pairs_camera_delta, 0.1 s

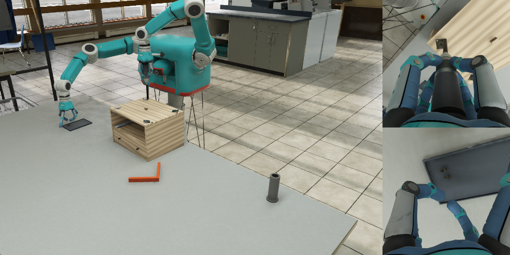R -712 -39 1914, 0 90 43, 98 8 -17, 9, tips 0 -11 111, 96 0 108, 0 11 111, -90 0 114. L -236 -277 1737, 1 91 41, 75 26 -60, 22, tips 0 15 122, 17 0 122, 0 -20 122, -19 0 122. Base. Camera 1588, 0 -90 -43

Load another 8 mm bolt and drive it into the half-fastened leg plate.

R: position x=+0 y=+0 z=+0 grip=-1 thumb thumb_x=+0 thumb_y=+0 thumb_z=+0 index index_x=+0 index_y=+0 index_z=+0 middle middle_x=+0 middle_y=-1 middle_z=+0 ring ring_x=-3 ring_y=+0 ring_z=-3 | L: position x=+0 y=+6 z=+3 rotation rx=+0.0 ry=+0.1 rz=-0.1 grip=-15 thumb thumb_x=-1 thumb_y=-23 thumb_z=-15 index index_x=-36 index_y=+2 index_z=-28 middle middle_x=-3 middle_y=+34 middle_z=-24 ring ring_x=+37 ring_y=+2 ring_z=-29 | base forward=+0 left=+0 turn_left=+0.0
